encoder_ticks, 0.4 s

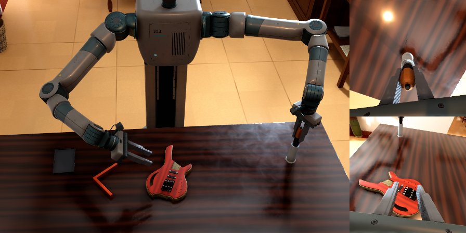R joints 57 44 -59 92 -69 64 -59, 633 -119 191, -1 81 -59, 100 1 0, 44. L joints 109 76 -124 98 -87 75 -39, 518 565 160, 0 -1 -100, -86 -52 1, 27. Torso joints 727. Base. Camera 1805 -134 1547, -72 7 -69, 8 100 3
2697,2554,1376,3092,1265,2775,1378,44,3292,2914,643,3165,1056,2899,1609,27,727,0,0,2048

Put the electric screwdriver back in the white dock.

2697,2554,1376,3092,1265,2775,1378,44,3283,2914,641,3164,1053,2888,1608,0,727,0,0,2048
